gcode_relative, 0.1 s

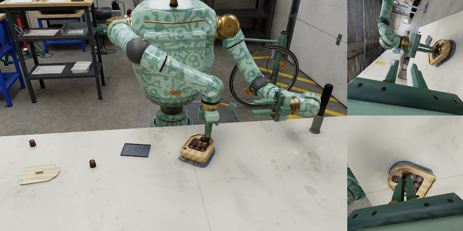R 446 98 90, 0 0 -100, 100 0 0, 7. L 474 269 216, 1 -100 0, 0 0 -100, 32. Camera 1355 -145 756, -84 10 -53, 11 99 0

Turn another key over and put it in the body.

T1 G91 G1 X0.3 Y0.1 Z-7.0 A0.0 B0.0 C0.0 S4.3
